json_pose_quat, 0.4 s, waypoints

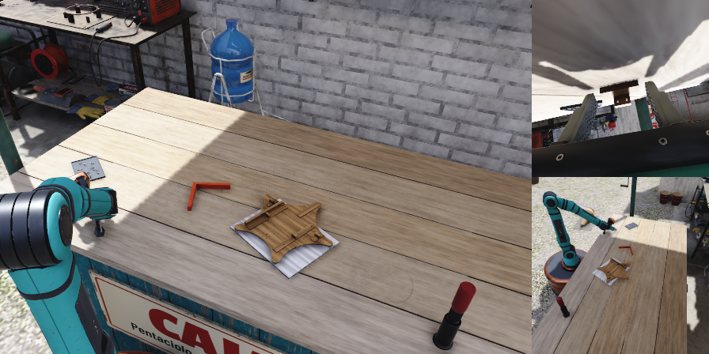R 457 405 780, 27 77 -58, -94 33 0, 62. Base. Camera -267 -566 1732, 73 32 -61, 41 -91 2
{"arm": {"position": [0.457, 0.405, 0.780], "rotation": [0.372, -0.514, 0.726, 0.266], "gripper": 0.062}, "base": [0.000, 0.000, 0.000]}

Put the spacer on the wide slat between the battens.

{"arm": {"position": [0.458, 0.409, 0.777], "rotation": [0.371, -0.514, 0.726, 0.266], "gripper": 0.022}}
